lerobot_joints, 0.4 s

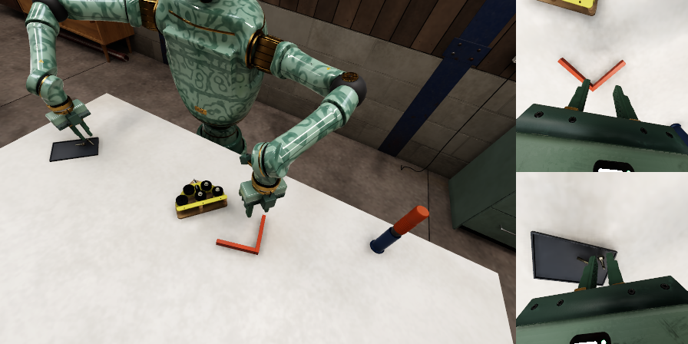R joints 107 50 -122 96 -101 75 121, 487 -286 35, -12 9 -99, -97 20 14, 18. L joints 125 67 -126 95 -108 89 -133, 497 435 133, 0 0 -100, -76 65 0, 43. Torso joints 252. Base. Camera 852 522 711, -63 -19 -75, -44 89 14
{"right_j1.pos": 106.7, "right_j2.pos": 49.8, "right_j3.pos": -121.8, "right_j4.pos": 96.1, "right_j5.pos": -100.6, "right_j6.pos": 75.0, "right_j7.pos": 120.9, "right_grip.pos": 16, "left_j1.pos": 125.0, "left_j2.pos": 67.2, "left_j3.pos": -126.4, "left_j4.pos": 94.7, "left_j5.pos": -108.2, "left_j6.pos": 89.2, "left_j7.pos": -133.3, "left_grip.pos": 39, "t1.pos": 252.4, "forward.pos": 0.0, "left.pos": 0.0, "turn_left.pos": 0.0}

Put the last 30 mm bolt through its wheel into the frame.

{"right_j1.pos": 105.9, "right_j2.pos": 49.6, "right_j3.pos": -121.7, "right_j4.pos": 95.6, "right_j5.pos": -100.7, "right_j6.pos": 74.4, "right_j7.pos": 121.0, "right_grip.pos": 16, "left_j1.pos": 125.0, "left_j2.pos": 67.3, "left_j3.pos": -126.3, "left_j4.pos": 94.7, "left_j5.pos": -108.1, "left_j6.pos": 89.2, "left_j7.pos": -133.4, "left_grip.pos": 39, "t1.pos": 252.4, "forward.pos": 0.0, "left.pos": 0.0, "turn_left.pos": 0.0}
